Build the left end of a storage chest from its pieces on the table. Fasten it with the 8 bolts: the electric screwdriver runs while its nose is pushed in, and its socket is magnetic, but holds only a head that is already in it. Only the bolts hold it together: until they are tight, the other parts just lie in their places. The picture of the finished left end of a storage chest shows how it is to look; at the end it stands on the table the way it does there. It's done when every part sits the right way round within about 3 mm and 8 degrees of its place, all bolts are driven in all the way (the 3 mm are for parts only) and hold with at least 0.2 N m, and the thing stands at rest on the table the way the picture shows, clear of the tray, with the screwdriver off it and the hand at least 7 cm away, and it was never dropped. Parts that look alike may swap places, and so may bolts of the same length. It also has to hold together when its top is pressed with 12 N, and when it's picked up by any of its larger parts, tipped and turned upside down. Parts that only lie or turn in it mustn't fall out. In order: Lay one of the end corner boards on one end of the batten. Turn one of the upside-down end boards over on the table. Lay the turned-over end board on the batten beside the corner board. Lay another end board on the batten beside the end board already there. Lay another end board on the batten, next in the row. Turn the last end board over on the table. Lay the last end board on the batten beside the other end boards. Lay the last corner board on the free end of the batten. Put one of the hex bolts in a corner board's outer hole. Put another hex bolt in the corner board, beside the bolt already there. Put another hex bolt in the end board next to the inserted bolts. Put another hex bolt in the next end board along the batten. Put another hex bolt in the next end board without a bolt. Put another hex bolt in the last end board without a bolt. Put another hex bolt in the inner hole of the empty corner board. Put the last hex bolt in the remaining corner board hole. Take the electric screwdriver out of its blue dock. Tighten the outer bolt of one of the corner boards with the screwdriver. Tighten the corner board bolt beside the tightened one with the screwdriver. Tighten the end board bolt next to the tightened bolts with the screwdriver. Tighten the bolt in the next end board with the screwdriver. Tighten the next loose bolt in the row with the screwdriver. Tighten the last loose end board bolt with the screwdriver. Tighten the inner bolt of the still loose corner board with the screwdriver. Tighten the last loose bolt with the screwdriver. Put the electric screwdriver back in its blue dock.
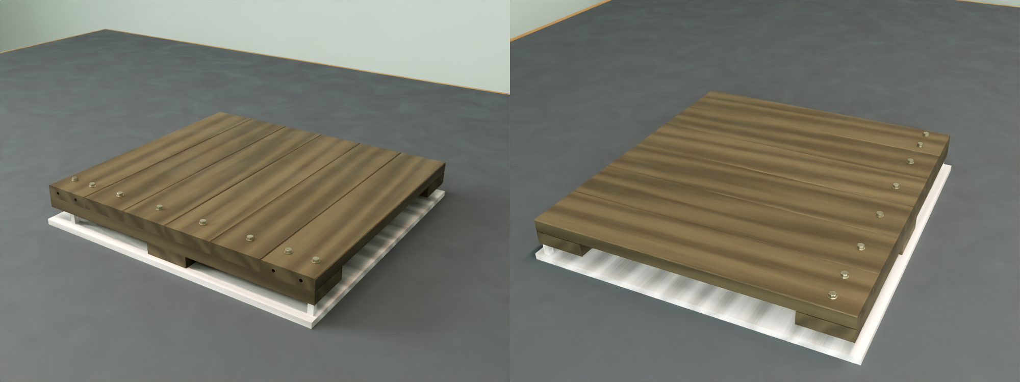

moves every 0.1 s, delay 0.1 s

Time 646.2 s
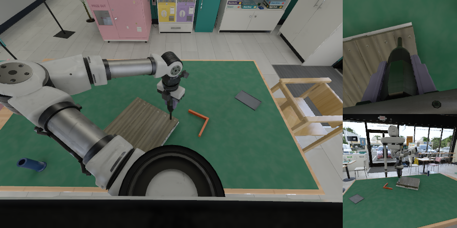C558 R499633345500600499583500445034e426552296

R501499499e504490499
R501493499e495509498
R501486498e494509497
R506484496e496506499
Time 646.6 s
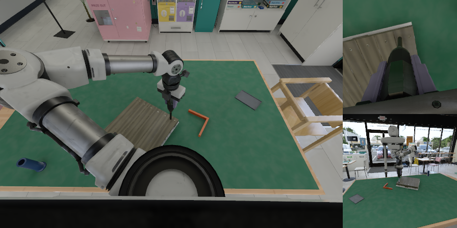C558 R499631344499600499583500445034e428545295

R513489492e499510504
R515497491e500514508
R511502493
R505502496
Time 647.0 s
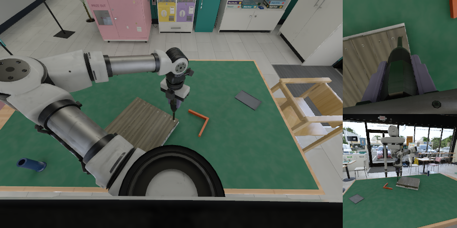C558 R504628341499600499583500445034e427550296

R502501498
hold
hold
hold
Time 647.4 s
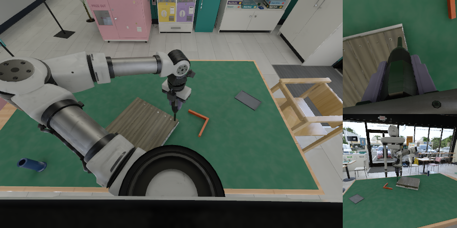C558 R505629341500600499583500445034e427551297

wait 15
R500500500
R500502500
R500504500
R500505500
R500505500
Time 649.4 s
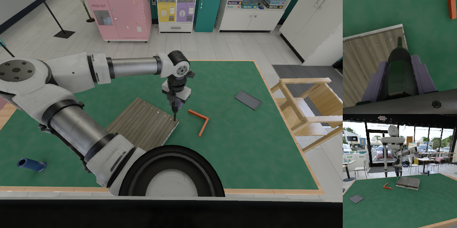C558 R505630341500600499583500445034e427552298

R500505500
hold
R500503500
R500503500
